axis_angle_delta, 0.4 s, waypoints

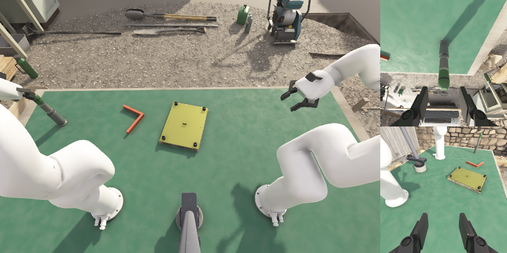R 400 -420 220, -31 80 -51, 93 37 0, 55. L 417 651 253, 46 2 -89, -5 100 0, 55. Camera -90 -1 795, 55 -1 -84, -2 -100 0

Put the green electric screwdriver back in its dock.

done
